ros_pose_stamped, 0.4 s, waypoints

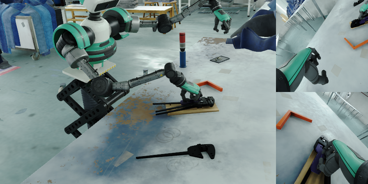R 650 -37 27, -6 9 -99, 83 56 0, 6, tips 18 32 106, 18 61 107, 6 45 63, -10 43 56, -22 42 51. L 636 450 241, -1 2 -100, -89 46 2, 27, tips 16 -18 107, 16 -76 107, 6 -44 74, -10 -40 66, -21 -39 60. Base. Camera 1151 -1239 720, -51 75 -43, 85 52 -9
right_pose: {position: {x: 0.6497, y: -0.0366, z: 0.0265}, orientation: {x: -0.470, y: -0.881, z: -0.025, w: 0.049}}
right_gripper: {position: 0.0057}
right_thumb: {thumb_x: 0.0179, thumb_y: 0.0323, thumb_z: 0.1062}
right_index: {index_x: 0.0183, index_y: 0.0609, index_z: 0.1069}
right_middle: {middle_x: 0.0063, middle_y: 0.0452, middle_z: 0.0625}
right_ring: {ring_x: -0.0105, ring_y: 0.0425, ring_z: 0.0558}
right_little: {little_x: -0.0216, little_y: 0.0417, little_z: 0.0506}
left_pose: {position: {x: 0.6361, y: 0.4495, z: 0.2407}, orientation: {x: -0.519, y: 0.855, z: 0.012, w: 0.000}}
left_gripper: {position: 0.0266}
left_thumb: {thumb_x: 0.0164, thumb_y: -0.0180, thumb_z: 0.1067}
left_index: {index_x: 0.0162, index_y: -0.0758, index_z: 0.1074}
left_middle: {middle_x: 0.0060, middle_y: -0.0435, middle_z: 0.0742}
left_ring: {ring_x: -0.0103, ring_y: -0.0400, ring_z: 0.0656}
left_little: {little_x: -0.0213, little_y: -0.0388, little_z: 0.0596}
base: {forward: 0.0000, left: 0.0000, turn_left: 0.000}

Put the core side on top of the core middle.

right_pose: {position: {x: 0.6492, y: -0.0357, z: 0.0251}, orientation: {x: -0.466, y: -0.883, z: -0.026, w: 0.053}}
right_gripper: {position: 0.0000}
right_thumb: {thumb_x: 0.0180, thumb_y: 0.0403, thumb_z: 0.1022}
right_index: {index_x: 0.0198, index_y: 0.0529, index_z: 0.1022}
right_middle: {middle_x: 0.0063, middle_y: 0.0444, middle_z: 0.0632}
right_ring: {ring_x: -0.0107, ring_y: 0.0428, ring_z: 0.0555}
right_little: {little_x: -0.0211, little_y: 0.0417, little_z: 0.0505}
left_pose: {position: {x: 0.6360, y: 0.4493, z: 0.2408}, orientation: {x: -0.518, y: 0.855, z: 0.012, w: 0.000}}
left_gripper: {position: 0.0265}
left_thumb: {thumb_x: 0.0165, thumb_y: -0.0182, thumb_z: 0.1067}
left_index: {index_x: 0.0159, index_y: -0.0765, index_z: 0.1071}
left_middle: {middle_x: 0.0060, middle_y: -0.0436, middle_z: 0.0735}
